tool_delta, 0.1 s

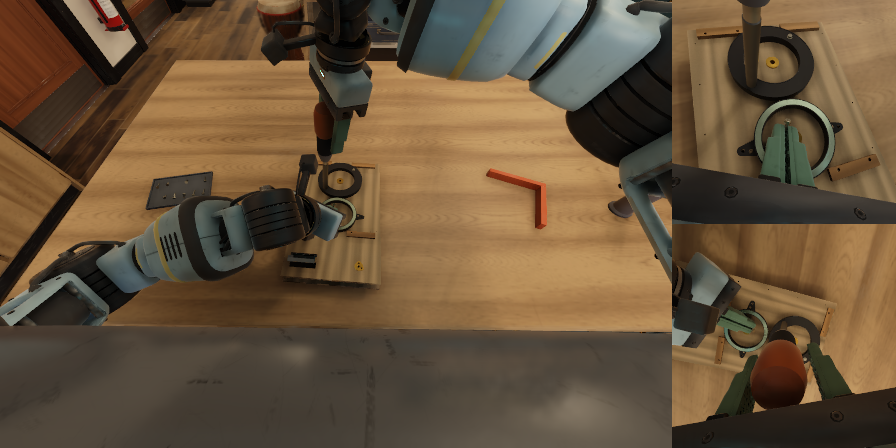R -10 275 349, -12 99 4, -38 -8 92, 50. L -13 422 285, 33 75 57, 86 0 -50, 2. Base. Camera 471, 0 86 51, 100 0 0

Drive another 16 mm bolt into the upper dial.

R503501504501496489500 L491499507501497500498 B500500500
